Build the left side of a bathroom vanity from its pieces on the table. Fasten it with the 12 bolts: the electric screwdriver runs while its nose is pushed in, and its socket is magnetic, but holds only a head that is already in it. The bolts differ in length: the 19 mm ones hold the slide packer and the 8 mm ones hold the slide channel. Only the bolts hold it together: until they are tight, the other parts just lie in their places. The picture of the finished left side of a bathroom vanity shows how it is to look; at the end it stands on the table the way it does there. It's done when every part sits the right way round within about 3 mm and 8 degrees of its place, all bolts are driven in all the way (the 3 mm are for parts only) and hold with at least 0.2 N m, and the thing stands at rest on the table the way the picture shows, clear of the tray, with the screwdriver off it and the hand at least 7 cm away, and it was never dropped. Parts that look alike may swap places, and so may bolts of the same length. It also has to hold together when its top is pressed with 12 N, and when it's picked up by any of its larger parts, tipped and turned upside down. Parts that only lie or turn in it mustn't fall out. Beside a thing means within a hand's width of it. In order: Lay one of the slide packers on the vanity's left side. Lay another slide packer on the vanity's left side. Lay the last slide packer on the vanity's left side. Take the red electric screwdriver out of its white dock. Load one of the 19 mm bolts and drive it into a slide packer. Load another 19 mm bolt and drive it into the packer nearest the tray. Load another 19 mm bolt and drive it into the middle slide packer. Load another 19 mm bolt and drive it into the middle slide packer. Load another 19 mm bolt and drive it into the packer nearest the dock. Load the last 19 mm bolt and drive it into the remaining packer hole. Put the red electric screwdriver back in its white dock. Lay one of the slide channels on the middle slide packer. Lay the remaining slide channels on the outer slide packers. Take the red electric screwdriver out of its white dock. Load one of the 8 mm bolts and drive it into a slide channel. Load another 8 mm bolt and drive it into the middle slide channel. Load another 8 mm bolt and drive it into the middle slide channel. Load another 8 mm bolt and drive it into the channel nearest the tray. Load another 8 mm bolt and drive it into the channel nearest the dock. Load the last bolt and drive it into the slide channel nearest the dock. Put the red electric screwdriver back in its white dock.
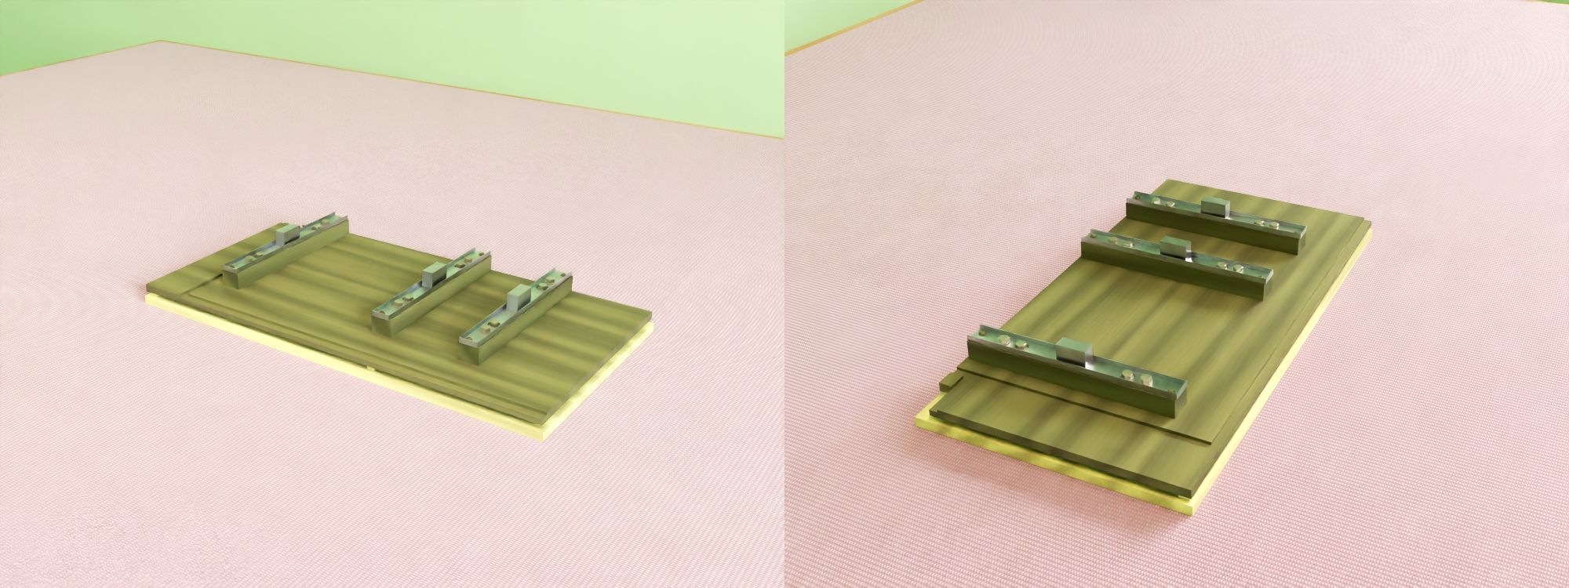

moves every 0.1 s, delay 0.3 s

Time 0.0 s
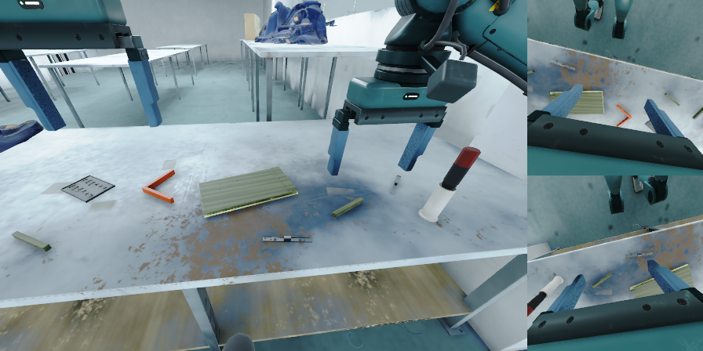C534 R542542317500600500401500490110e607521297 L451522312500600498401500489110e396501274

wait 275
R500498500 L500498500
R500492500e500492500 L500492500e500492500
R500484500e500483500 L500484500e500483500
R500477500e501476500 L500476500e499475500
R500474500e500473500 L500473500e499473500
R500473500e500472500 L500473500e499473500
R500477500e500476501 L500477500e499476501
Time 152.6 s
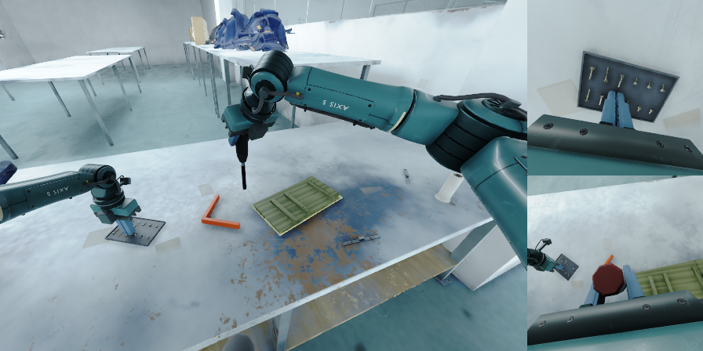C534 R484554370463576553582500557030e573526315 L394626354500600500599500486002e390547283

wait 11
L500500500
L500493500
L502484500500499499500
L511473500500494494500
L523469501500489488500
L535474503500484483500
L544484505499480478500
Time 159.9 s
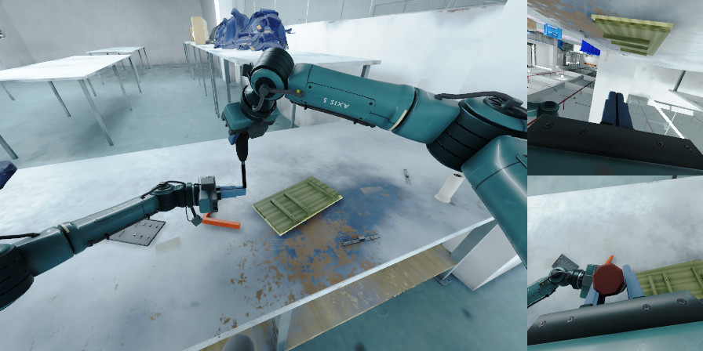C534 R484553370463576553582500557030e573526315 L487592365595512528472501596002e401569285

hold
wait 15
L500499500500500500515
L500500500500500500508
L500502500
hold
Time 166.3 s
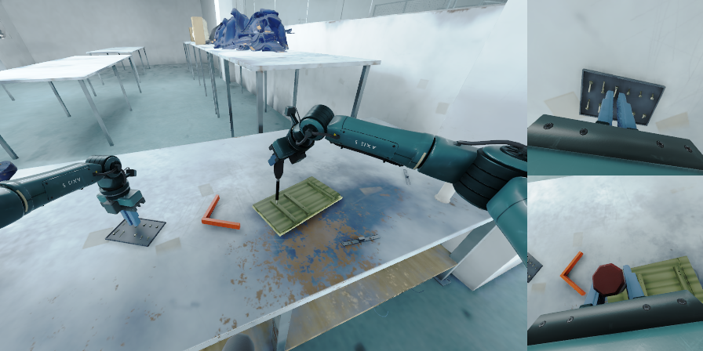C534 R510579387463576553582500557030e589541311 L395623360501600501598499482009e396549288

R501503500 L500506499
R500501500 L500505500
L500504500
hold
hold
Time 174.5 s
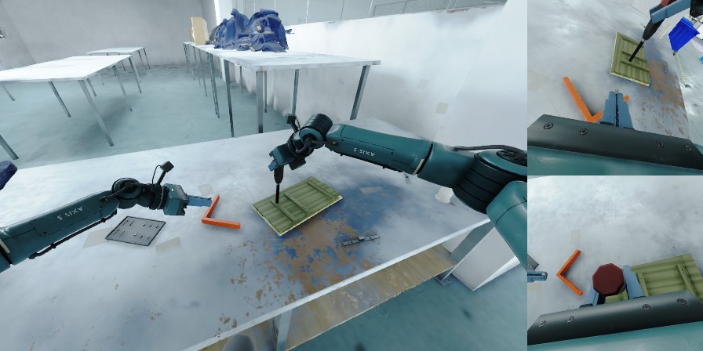C534 R510584387463576553582500557030e590543311 L461603366580545540552483416002e388564275

L534491499512510489500
L525491501508506493500
L518491503504503496500
L511492503
L506495502
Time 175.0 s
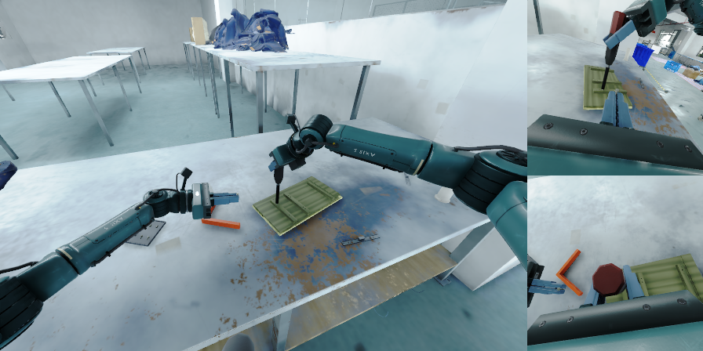C534 R510584387463576553582500557030e590543311 L482598365595514529529497404002e403581279

R500506501 L503499501
L502500501
hold
R500506500
hold
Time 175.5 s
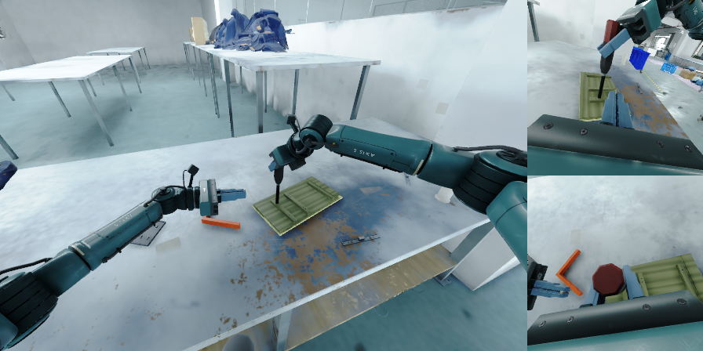C534 R510584387463576553582500557030e590543311 L487595366596511527528499404002e406582281

hold
R500506501
hold
R500506501
hold
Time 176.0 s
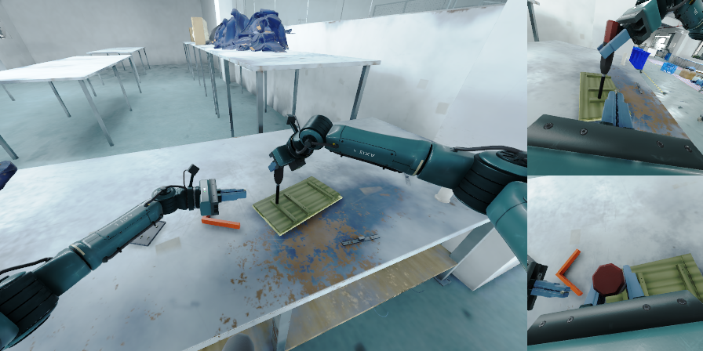C534 R510584387463576553582500557030e590543311 L487595366596511527528499404002e406582282

hold
R500506500
hold
hold
hold
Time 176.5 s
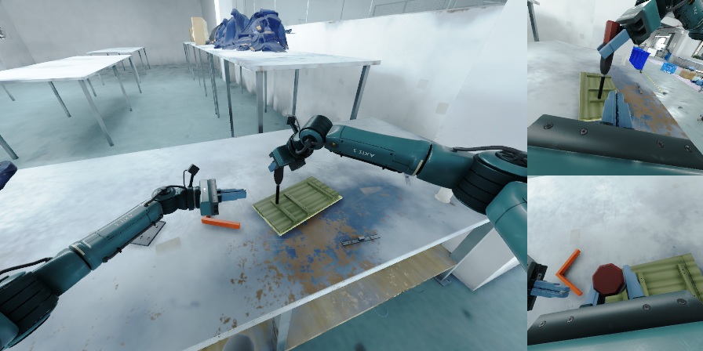C534 R510585387463576553582500557030e590544311 L487595366596511527528499404002e406582282

hold
hold
R501506500
hold
hold
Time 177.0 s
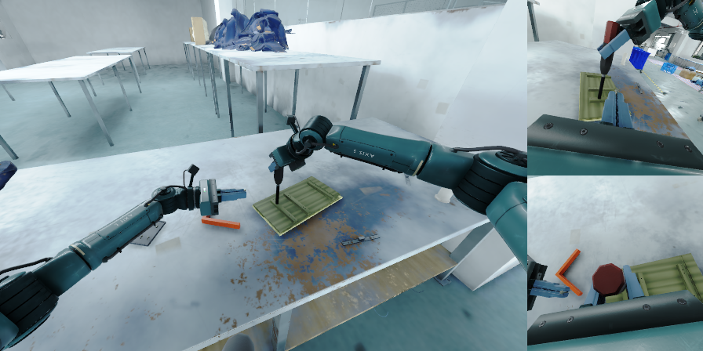C534 R510585387463576553582500557030e590544311 L487595366596511527528499404002e406582281

R500506501
hold
hold
hold
hold
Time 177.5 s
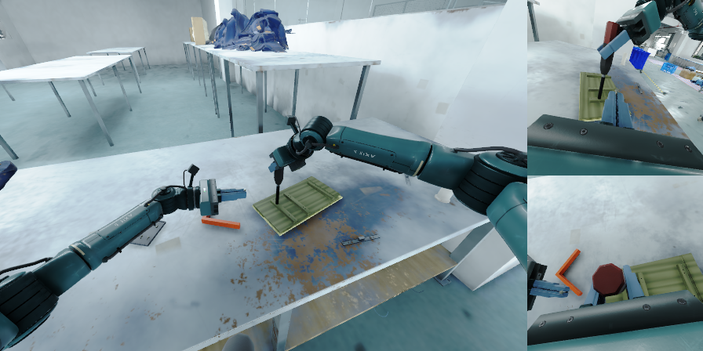C534 R510585387463576553582501557030e590544311 L487595366596511527528499404002e406582282

hold
hold
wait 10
R501504499500500500500
R502500497502500501500
R506498493506500504500
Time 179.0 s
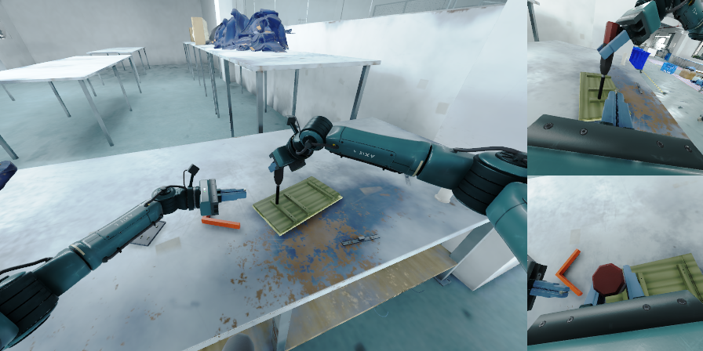C534 R510585387463576553582501557030e590544311 L487595366596511527528499404002e406582282

R511499486511500507500
R515501482514500510500
R516502480515500511500
R515505480515500510500
R515507480515500510500
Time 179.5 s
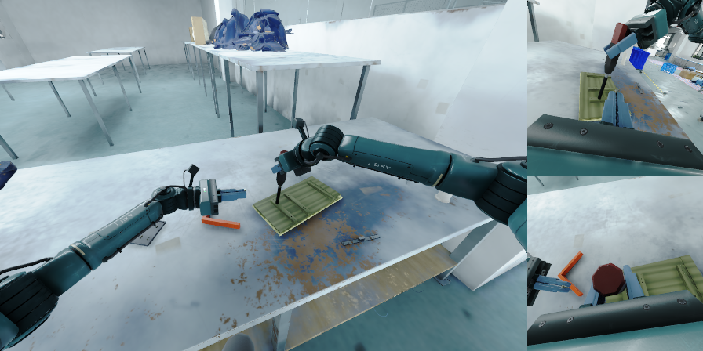C534 R513584382457566562582500557030e597546307 L487595366596511527528499404002e406582281

R512505482512500508500
R508501488507500504500
R505496493
R503489496499500499500
R501484498499500499500
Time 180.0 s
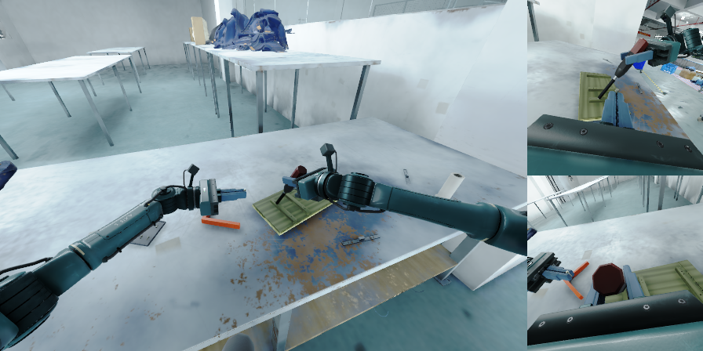C534 R520585373447538576582501557030e612559292 L487595366596511527528499404002e406582281

R498482498498500499500e501485504
R490479499496500498500
R479474501493500495500
R469470503490500493500
R464467505488500491500
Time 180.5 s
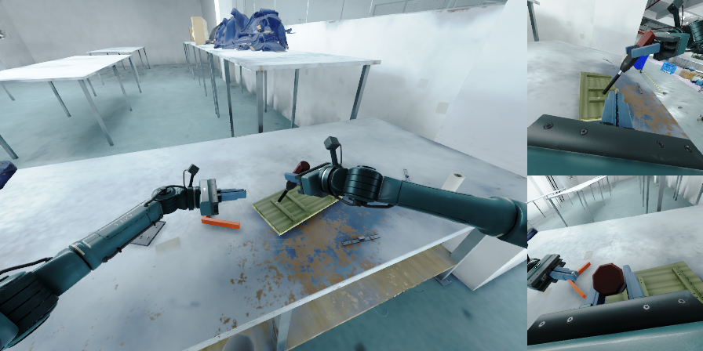C534 R521579371448541575582501557030e614555291 L487595366596511527528499404002e406582281

R464466505487500491500
R463466505487499491500e454464529
R465469504488500492500 Le500498500
R467472502490500493500e454471518
R470481498491500494500 L499502500
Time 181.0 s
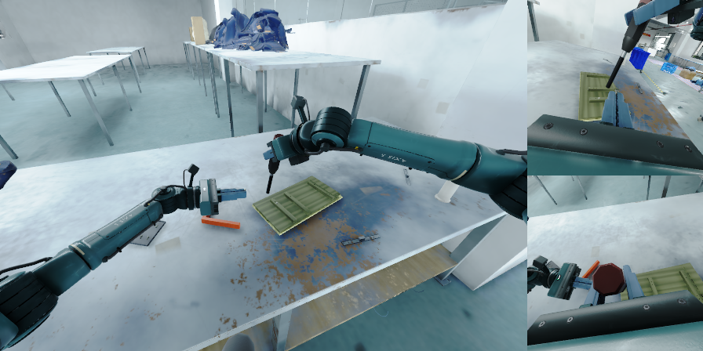C534 R504563373455562564582501557030e599542306 L487595366596511527528499404002e406582281

R473485496495500496500
R479495493497500498500
R485500493
R490502494
R494502496
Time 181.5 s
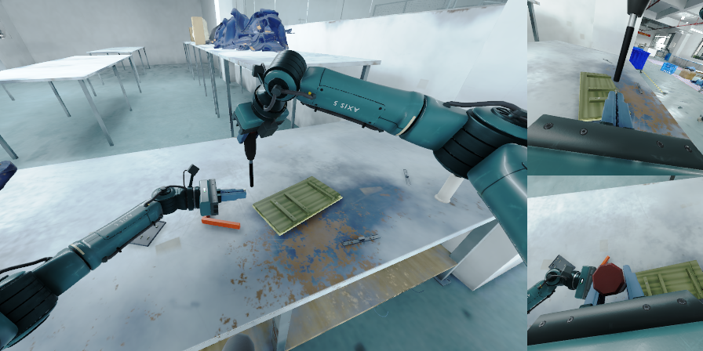C534 R488553373463576553582500557030e577529314 L487595366596511527528499404002e406581281

R497501498
hold
hold
hold
hold
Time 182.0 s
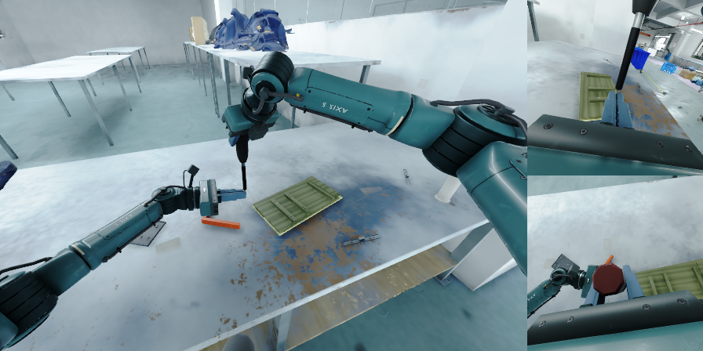C534 R484554370463576553582501557030e573528315 L487596366596511527528499404002e406581281

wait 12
L500500500500500500504
L500499499498500500500
L500499498496500500500
L500498499496500500500
L500497500
L500495500
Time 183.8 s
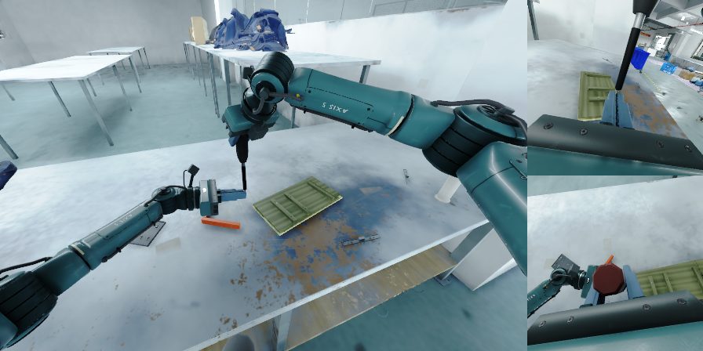C534 R484554370463576553582501557030e573528315 L487595366596511527528497404002e406581281

L500494500
R500500499 L500492500
L500490500
L500491500
hold
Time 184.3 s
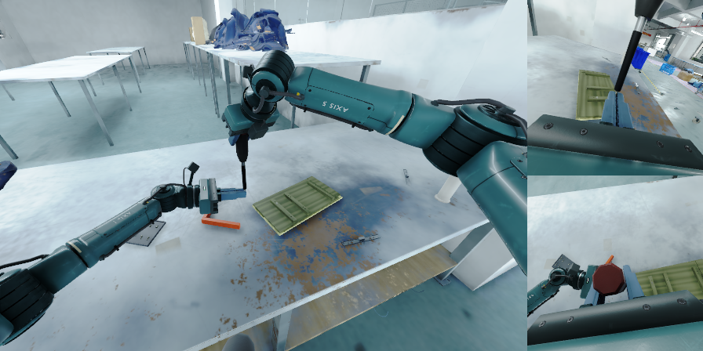C534 R484554370462576553582501557030e573528315 L487594366595513527528494404002e405580282

L501495501
hold
hold
hold
L500499499
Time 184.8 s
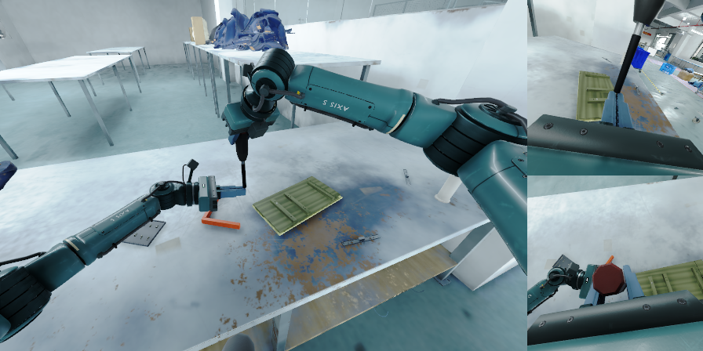C534 R484553370462576553582501557030e573528315 L487592366595513527528494404002e405579282

L500502499500500499504
L500503499
hold
L500500500
L500499500500500499504
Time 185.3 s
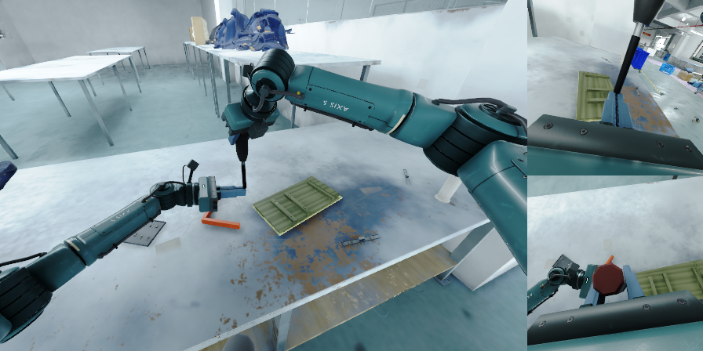C534 R484553370463576553582501557030e573528315 L487593366596513526527494404002e405579282

hold
hold
hold
hold
hold
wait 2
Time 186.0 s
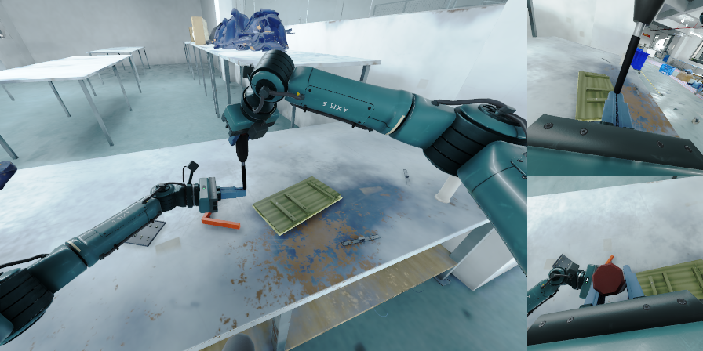C534 R484554370463576553582501557030e573528315 L487593366596512526527494404001e405580282

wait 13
L500500500500500500514
L500501500500500500508
L501501499
L500501499
R503502501 L495501498
R510505501 L488501497500499500500
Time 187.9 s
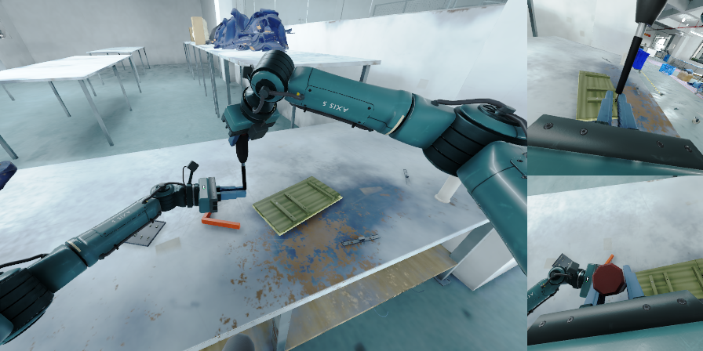C534 R484554370463576553582501557030e573528315 L487593366596512527527494404008e405580282

R523511502 L477504496497497502500
R535515503 L465509496493494506500
R544519504 L454513499488491511500
R548522504 L447515502484487515500
R547524504 L444516504481484518500
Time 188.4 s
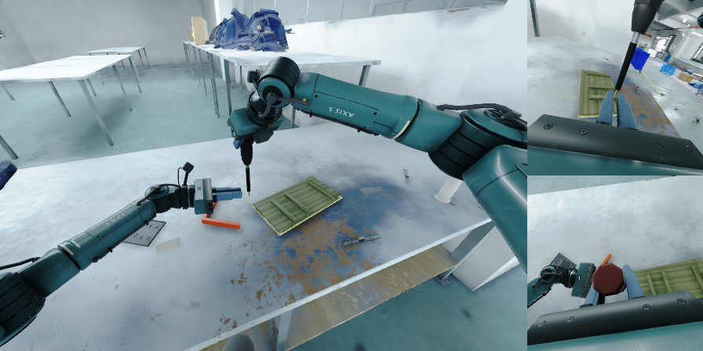C534 R489557371463576553582501557030e578530314 L482594365595513528529493405009e402580279

R544524504 L442516505479483519500
R536522503e527509484 L443514504479484519500
R526520502 L444515502480484519500
R515518501 L443515501480483519500
R506517500500500499500 L443518500479483519500
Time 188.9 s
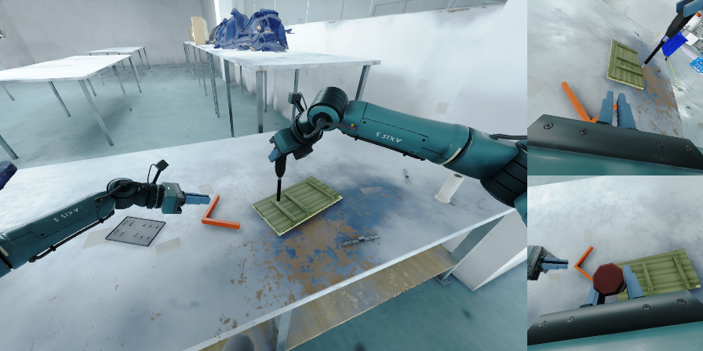C534 R512569373463576553582501557030e597538307 L455602365579547540554478419009e387565273

R502511500 L443514500479483519500
R500506499 L442514500479483520500
R500503499 L442513500480483520500
L444512499480484519500
L449511498481485517500
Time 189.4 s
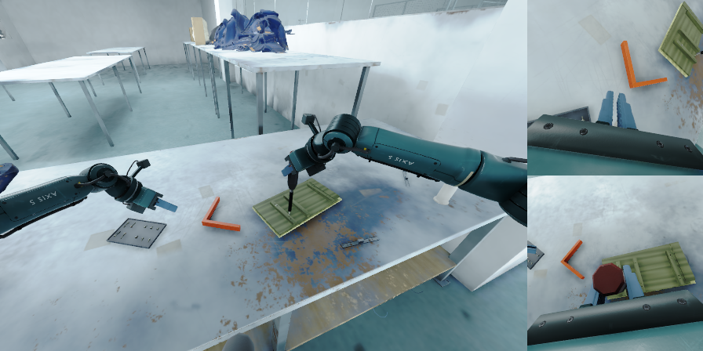C534 R519580374463576553582500557030e603544303 L426612366545582534582476448009e384552275

L455510499483487515500
L464512498487490513500
L475515498491493509500
L486517499494496505500
L495516500
